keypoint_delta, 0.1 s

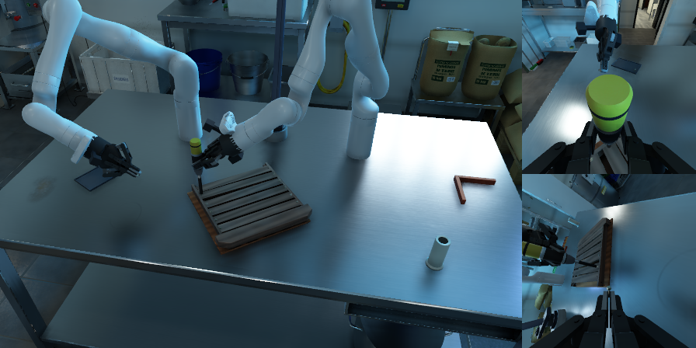R -398 785 1033, 83 54 -16, -56 76 -34, 2. L -180 738 1021, -81 58 10, 13 0 99, 31. Camera 914, 0 61 79, 100 0 0

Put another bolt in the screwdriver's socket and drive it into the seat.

R505505491504491499511483497 L500499500497501469505501531
